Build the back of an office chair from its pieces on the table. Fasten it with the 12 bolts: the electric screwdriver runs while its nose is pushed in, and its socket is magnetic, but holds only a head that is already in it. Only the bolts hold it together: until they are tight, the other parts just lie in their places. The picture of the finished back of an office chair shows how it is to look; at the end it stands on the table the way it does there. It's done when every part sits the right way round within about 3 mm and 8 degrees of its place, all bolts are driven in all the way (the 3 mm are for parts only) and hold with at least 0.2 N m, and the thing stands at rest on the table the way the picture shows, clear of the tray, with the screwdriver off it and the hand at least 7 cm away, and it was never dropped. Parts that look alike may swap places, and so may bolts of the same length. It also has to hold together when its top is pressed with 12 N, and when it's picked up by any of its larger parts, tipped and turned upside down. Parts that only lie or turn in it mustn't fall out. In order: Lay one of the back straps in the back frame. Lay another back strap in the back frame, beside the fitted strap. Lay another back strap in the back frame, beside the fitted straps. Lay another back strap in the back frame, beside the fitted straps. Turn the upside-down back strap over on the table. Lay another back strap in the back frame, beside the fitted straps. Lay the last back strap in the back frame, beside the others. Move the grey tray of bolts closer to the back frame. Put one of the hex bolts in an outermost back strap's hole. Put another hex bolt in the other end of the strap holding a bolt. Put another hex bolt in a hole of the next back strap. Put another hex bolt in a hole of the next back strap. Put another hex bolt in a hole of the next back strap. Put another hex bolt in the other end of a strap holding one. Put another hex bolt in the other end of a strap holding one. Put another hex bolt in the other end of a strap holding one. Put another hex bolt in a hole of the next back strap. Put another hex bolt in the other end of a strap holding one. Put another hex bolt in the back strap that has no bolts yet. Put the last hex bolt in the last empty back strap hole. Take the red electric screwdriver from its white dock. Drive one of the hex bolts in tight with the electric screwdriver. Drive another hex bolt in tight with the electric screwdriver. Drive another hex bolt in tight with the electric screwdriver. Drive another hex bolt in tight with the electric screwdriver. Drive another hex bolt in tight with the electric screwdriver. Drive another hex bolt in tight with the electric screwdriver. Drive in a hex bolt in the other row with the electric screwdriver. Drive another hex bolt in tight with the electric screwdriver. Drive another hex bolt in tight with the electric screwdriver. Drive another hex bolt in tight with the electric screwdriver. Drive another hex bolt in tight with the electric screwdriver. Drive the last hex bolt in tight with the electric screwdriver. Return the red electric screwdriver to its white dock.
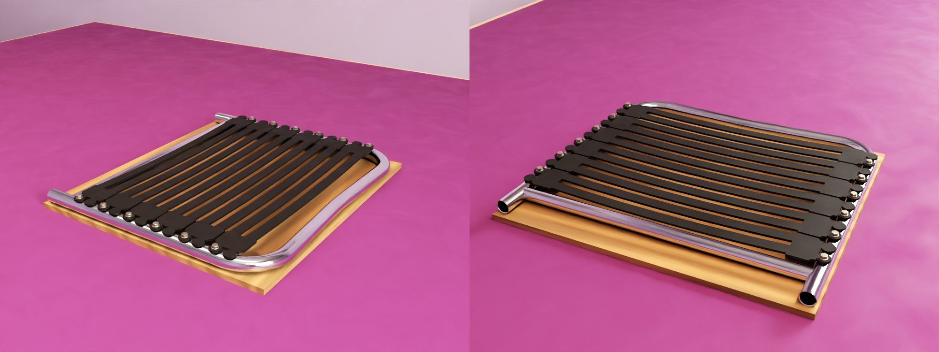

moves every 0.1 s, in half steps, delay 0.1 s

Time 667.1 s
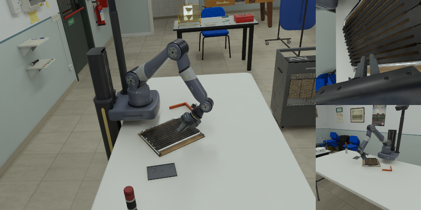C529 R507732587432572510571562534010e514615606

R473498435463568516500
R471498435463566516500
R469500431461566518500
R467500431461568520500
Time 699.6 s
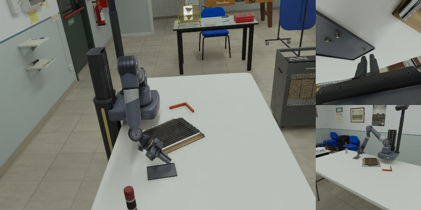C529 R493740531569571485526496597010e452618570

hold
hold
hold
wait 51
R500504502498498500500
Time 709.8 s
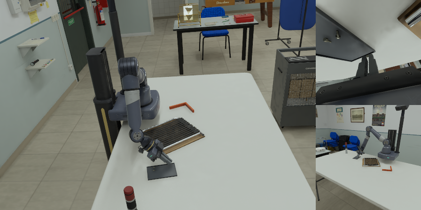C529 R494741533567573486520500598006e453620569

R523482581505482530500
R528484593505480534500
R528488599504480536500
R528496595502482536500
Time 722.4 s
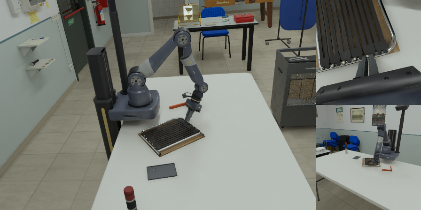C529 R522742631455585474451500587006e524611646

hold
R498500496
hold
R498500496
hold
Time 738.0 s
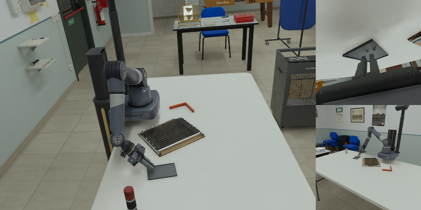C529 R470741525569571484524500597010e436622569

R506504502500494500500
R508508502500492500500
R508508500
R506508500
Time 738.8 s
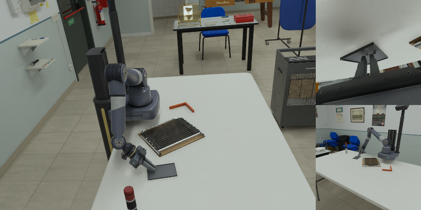C529 R472744525569571487520499598010e437625567

R502504502
hold
R500500502
hold
R500500500
R500500500500500500490
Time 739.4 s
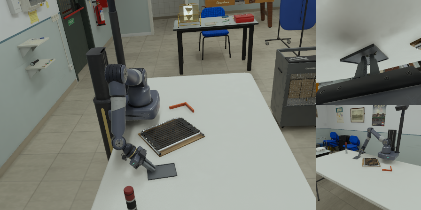C529 R472745525569571486520500598010e437626567

hold
hold
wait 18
R502496500
R502494500
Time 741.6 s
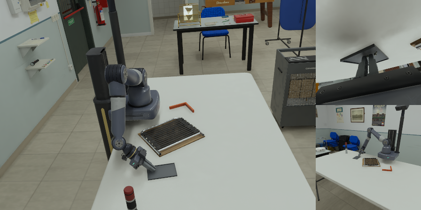C529 R472745525570571487520499598006e437626567

R502488500
R500482502
R499480512506506502500
R495480526516514501500
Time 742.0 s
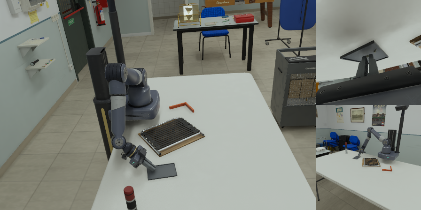C529 R472743525569571486520500598006e437624568

R490476546530526503500
R485474563544536504500
R483474575550544506500
R484478583554548508500
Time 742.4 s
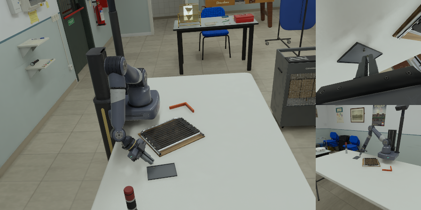C529 R470738534566575489538480590006e437616573

R482484585554550508500
R478490583552550508500
R476494585552552510500
R476498585552554510500
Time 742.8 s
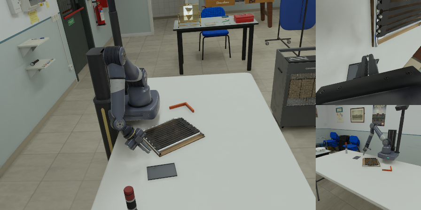C529 R465734552559581497568452555006e437607580

R476502585551554512500
R478502583549552512500
R479502581549554512500
R477502581549556514500
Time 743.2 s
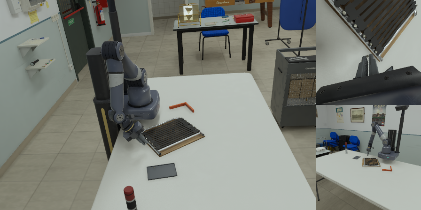C529 R460734571553585506585447503006e434602585

R480504583547556514500
R482508583547556516500
R481510577547556516500
R481512569545556516500
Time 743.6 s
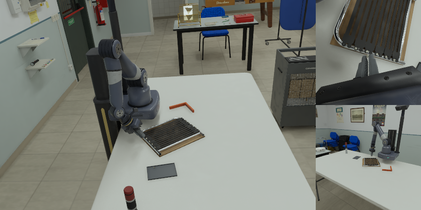C529 R455735588548586515579465450006e430601588

R484514559541550516500
R490514544533538515500
R493512530522528509500
R497510518514518505500
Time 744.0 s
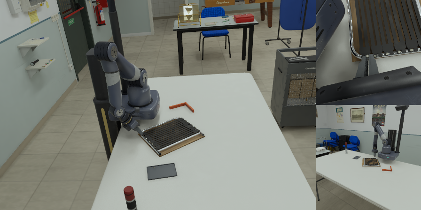C529 R452738601546586524556493418006e425603587

hold
R500500502
hold
hold
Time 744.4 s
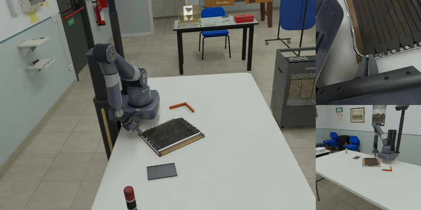C529 R451739604545585526550500413006e423605586

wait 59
R500502502
R498504502
R496504500
R496504500
hold
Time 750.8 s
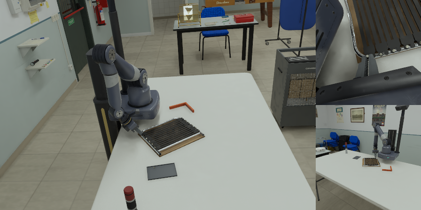C529 R451740604546585526550500413006e422606586

R500502500
R500502500
R500502500
hold
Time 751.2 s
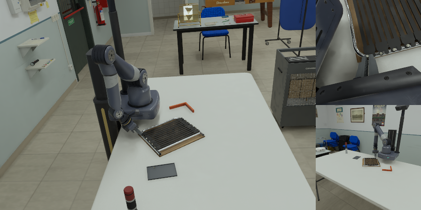C529 R450741604546585526550500413006e422606585

R500500500
hold
hold
hold
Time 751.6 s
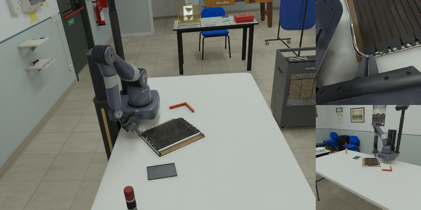C529 R450741604546585526550500413006e422606585

R502502502
hold
R500502502
hold
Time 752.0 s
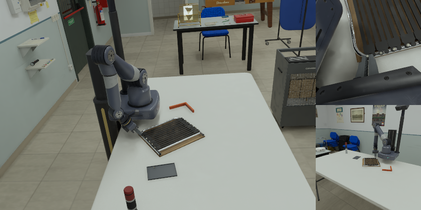C529 R450741604546585526550499413006e422606585

hold
R502502502
R504500502
hold
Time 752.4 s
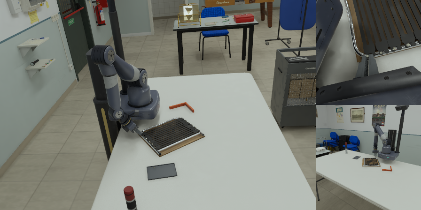C529 R450741604546585526550500413006e421606585

R502502500
hold
hold
hold
hold
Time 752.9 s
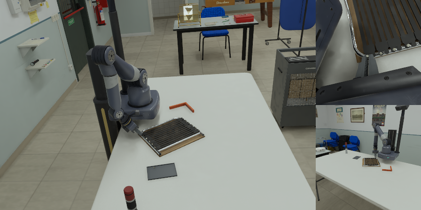C529 R450741604546585526550500413006e422607585

R502500500
R502502500
hold
hold
hold
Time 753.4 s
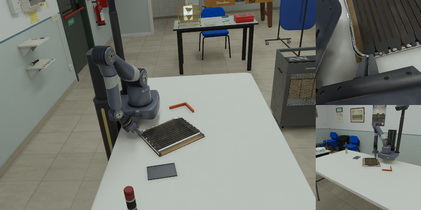C529 R450742603546585526550500413006e422607585

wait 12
R500500502500500500515
R500500502500500500504
hold
R502498500
R500496500
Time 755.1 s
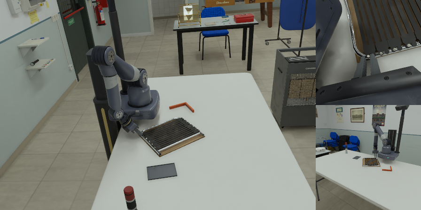C529 R450742604546585526550500413010e422607585

R500492500
R502488498
R504488496
R504490498
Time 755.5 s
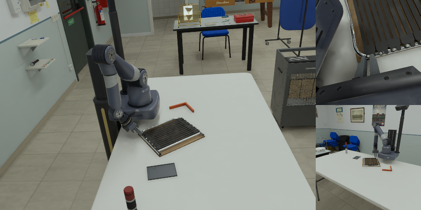C529 R450740603546585526550500413010e422605586

R502494498
hold
hold
hold
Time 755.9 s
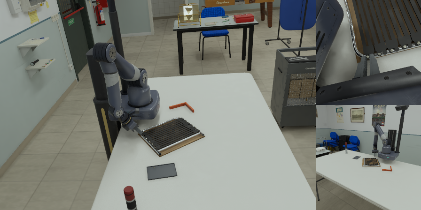C529 R451739603546585526550500413010e424604587

hold
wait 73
R504496498502500502500
R507484488502502504500
R513476471506504508500
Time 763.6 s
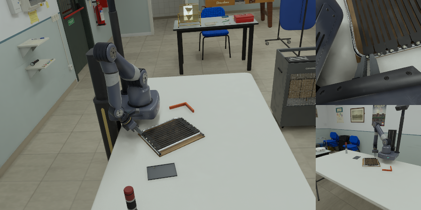C529 R451738602545585527550501413010e424604587

R520480449519506513500
R525486429529508519500
R526492417533510529500
R528498415534514537500
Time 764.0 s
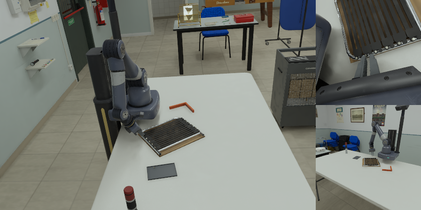C529 R455734589536585538544521413010e436601586

R526504413528516543500
R526506407524520551500
R526502409516524557500
R526500409511526564500
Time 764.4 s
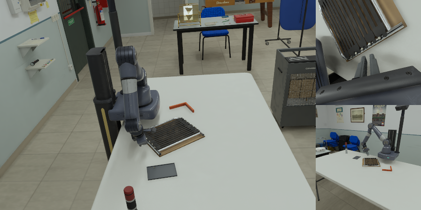C529 R461734569511584553519550416010e451608577

R522500413503528566500
R520502415497530566500
R523502419491532564500
R523508425485532565500
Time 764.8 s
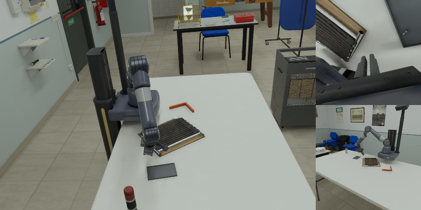C529 R466734550481581555475550417010e465620570

R519516431481534565500
R514522441479532561500
R510522454478528551500
R509518468480522539500
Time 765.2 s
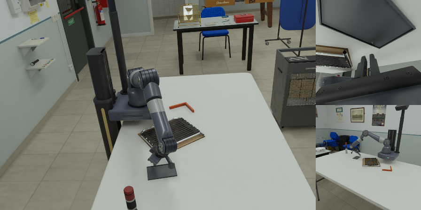C529 R470738535457574552438518423010e475636565

R503512480487514525500
R502508490493508514500
hold
hold
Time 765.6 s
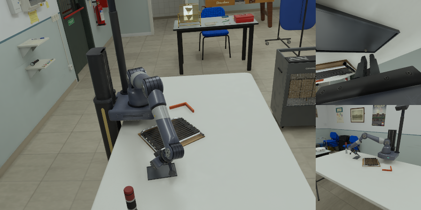C529 R471741530450570550429500429010e479646563

hold
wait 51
R498502502
R498508504
R498510504
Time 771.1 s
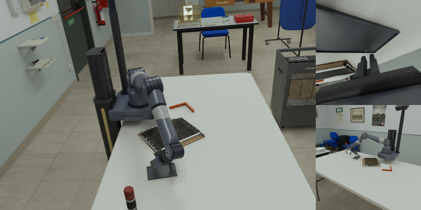C529 R470741530450571550429500429010e479646563

R498510502
R498508502500498500500
R500506502
R500504502
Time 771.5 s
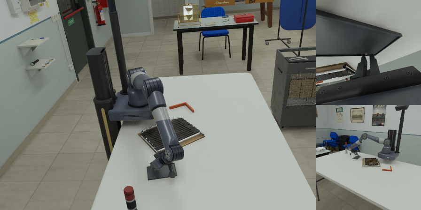C529 R470743531449570550430500429010e479647563

R498504500
R498504500
hold
R500502502
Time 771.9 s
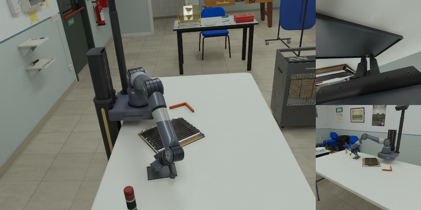C529 R470745531449570550430500429010e479648563

hold
hold
R500500502500500500490
hold
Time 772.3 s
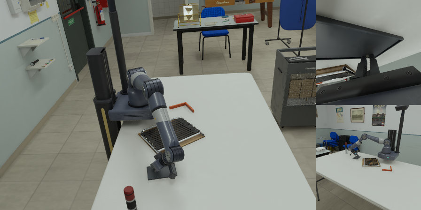C529 R470745531449570550430500429010e479649563

hold
hold
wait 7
R500498502500500500515
R500498502500500500504
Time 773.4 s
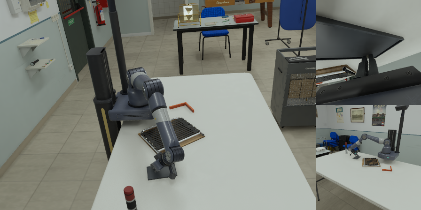C529 R470745531449570550430500429006e479649563

hold
R498496502
R498492500
R500482498
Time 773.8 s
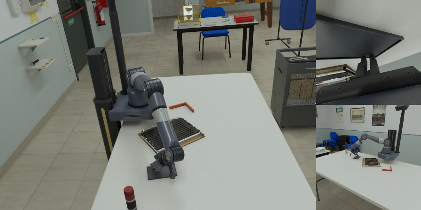C529 R470745531449570550430500429010e479649563

R502476498
R502480498
R500488498
hold
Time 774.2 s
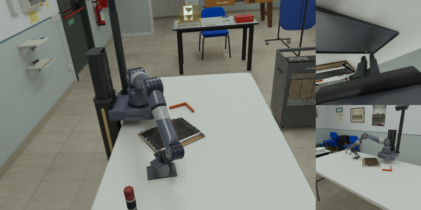C529 R470741530449570550430500429010e479646563

hold
hold
hold
hold
hold
hold
hold
hold
R500498502
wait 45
R500500502500504500500
R500502506500510500500
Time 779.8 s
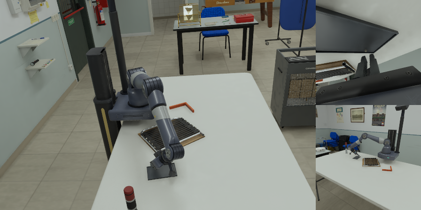C529 R470741530449570550430500429010e479646563

R498504508498516500500
R500506506498518500500
R500508504500516500500
R498508504500510498500
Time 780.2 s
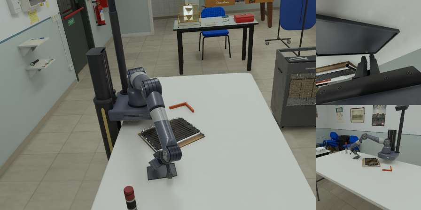C529 R470742531455570555422499437010e477648562

R498508502
R500506502500500500500
R500506502
R500504502
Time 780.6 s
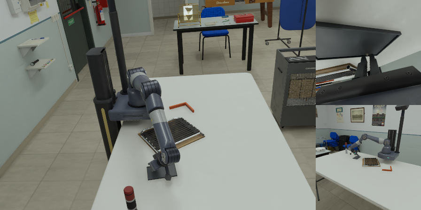C529 R470744531457570557420500440010e476650561

R500504502
hold
R500502502
hold
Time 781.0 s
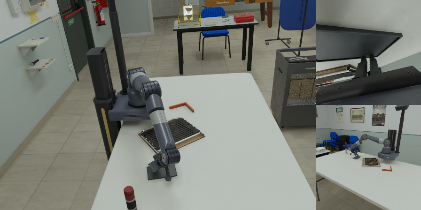C529 R470745531457571556420500440010e476651561

R498502502
hold
R500502502500500500490
hold
hold
